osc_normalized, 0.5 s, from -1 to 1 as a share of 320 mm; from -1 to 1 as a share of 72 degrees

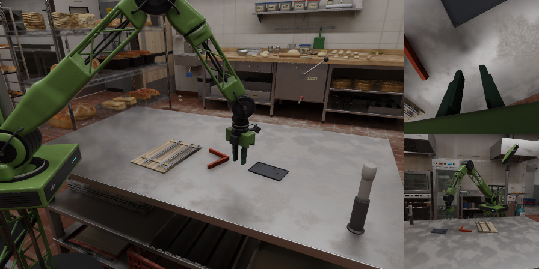R 863 54 83, 0 1 -100, 61 -79 -1, 31. Base. Camera 653 -895 601, 6 92 -38, 100 -8 -3

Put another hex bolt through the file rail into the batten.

[0.070, 0.058, -0.019, 0.143, -0.046, 0.141, 0.41, 0.000, 0.000, 0.000]
